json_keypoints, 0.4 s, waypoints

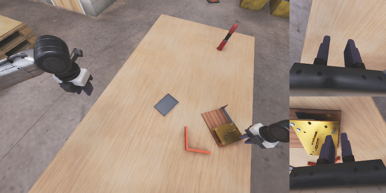R 325 -524 83, -4 8 -100, -86 -51 -1, 16. L 451 250 319, 0 1 -100, -12 -99 -1, 32. Base. Head 2 62. Camera 224 2 704, 47 2 -88, 3 -100 0
{"right": {"points": [329.4, -533.6, 202.8, 340.5, -514.4, 83.5, 309.4, -533.0, 83.1]}, "left": {"points": [451.0, 249.6, 439.0, 448.3, 224.5, 318.8, 454.6, 276.3, 319.2]}, "base": [0.0, 0.0, 0.000], "head": [0.035, 1.083]}

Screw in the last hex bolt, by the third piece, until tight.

{"right": {"points": [335.1, -524.6, 194.2, 337.0, -505.6, 74.3, 329.5, -541.2, 74.1]}, "left": {"points": [450.9, 249.7, 438.9, 448.1, 224.5, 318.7, 454.5, 276.3, 319.1]}, "base": [0.0, 0.0, 0.001], "head": [0.032, 1.082]}
